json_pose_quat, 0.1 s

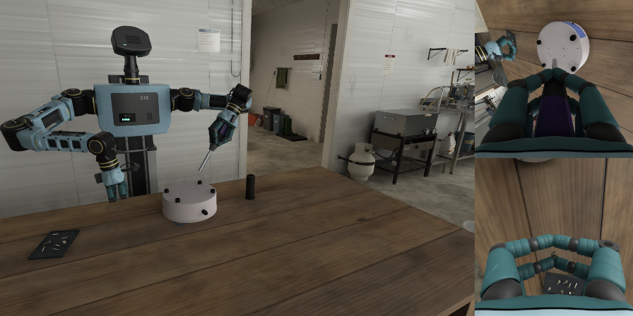R 465 -115 865, 1 18 -98, 99 -10 -1, 0, tips 19 -6 107, 19 5 106, -19 6 107, -19 -5 107. L 432 254 1043, 11 -56 -82, -1 82 -57, 0, tips 21 4 130, 19 -8 132, -19 -6 131, -19 8 132. Base. Camera 1442 -149 1320, -85 42 -30, 44 90 2
{"right": {"position": [0.465, -0.115, 0.865], "rotation": [0.062, -0.740, -0.667, -0.064], "gripper": 0.000, "thumb": [0.019, -0.006, 0.107], "index": [0.019, 0.005, 0.106], "middle": [-0.019, 0.006, 0.107], "ring": [-0.019, -0.005, 0.107]}, "left": {"position": [0.432, 0.254, 1.043], "rotation": [0.050, -0.018, 0.954, -0.296], "gripper": 0.000, "thumb": [0.021, 0.004, 0.130], "index": [0.019, -0.008, 0.132], "middle": [-0.019, -0.006, 0.131], "ring": [-0.019, 0.008, 0.132]}, "base": [0.000, 0.000, 0.000]}

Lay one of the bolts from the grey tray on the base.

{"right": {"position": [0.468, -0.057, 0.874], "rotation": [0.068, -0.704, -0.704, -0.063], "thumb": [0.019, 0.000, 0.103], "index": [0.019, -0.003, 0.099], "middle": [-0.019, -0.003, 0.099], "ring": [-0.019, 0.003, 0.100]}, "left": {"position": [0.432, 0.254, 1.044], "thumb": [0.019, -0.017, 0.117], "index": [0.019, 0.027, 0.107], "middle": [-0.019, 0.026, 0.108], "ring": [-0.019, -0.026, 0.108]}}
